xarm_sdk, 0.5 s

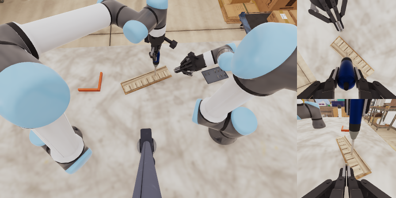R 402 -205 111, 0 86 -51, 100 0 0, 2. L 429 -73 219, 0 -3 -100, -91 41 -1, 36. Camera -100 -3 841, 41 -2 -91, -6 -100 0
right.set_servo_cartesian([402.4, -204.9, 111.1, 179.8, -59.4, 90.2])
right.set_gripper_position(17)
left.set_servo_cartesian([429.1, -72.8, 218.8, -179.3, -1.5, -114.4])
left.set_gripper_position(360)

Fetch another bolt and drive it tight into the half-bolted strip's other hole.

right.set_servo_cartesian([402.4, -205.2, 110.9, 179.9, -59.5, 90.0])
right.set_gripper_position(5)
left.set_servo_cartesian([424.7, -59.0, 217.4, -176.4, -4.1, -114.6])
left.set_gripper_position(263)
